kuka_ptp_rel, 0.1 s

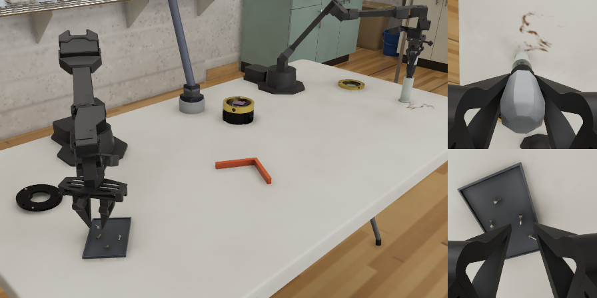R joints -30 26 88 0 66 -154, 459 -695 42, 0 1 -100, -82 -57 0, 30. L joints -28 37 46 0 97 -14, 520 719 164, -1 -1 -100, 25 -97 1, 33. Camera 1310 -1138 703, -63 63 -45, 70 71 2

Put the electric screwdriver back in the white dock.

R: GRIP(29.7)
L: PTP_REL {A1 0.00, A2 -0.15, A3 0.85, A4 0.00, A5 -0.70, A6 0.00}
L: GRIP(28.7)
